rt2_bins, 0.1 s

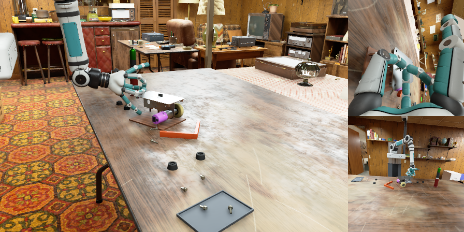R 604 276 119, 95 -20 -24, -11 -93 34, 8, tips 0 -12 132, 100 -33 139, 6 6 131, -8 12 132, -101 -33 138. Base. Camera 230 -858 437, 38 86 -35, 92 -40 0

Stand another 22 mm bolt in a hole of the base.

0 128 128 128 128 128 128 236 128 127 129 130 127 127 128 128 128 128 128 128 127 127 127 128 128 128
